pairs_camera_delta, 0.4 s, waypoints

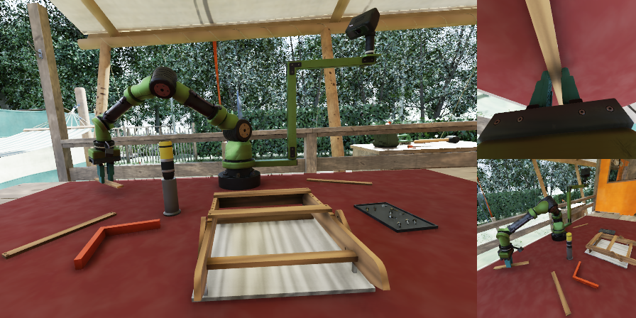R -520 78 868, -11 95 28, -63 15 -76, 21. Camera 243, -5 -99 -16

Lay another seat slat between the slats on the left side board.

position x=+63 y=-16 z=-150 rotation rx=-0.1 ry=-7.8 rz=-1.2 grip=-20
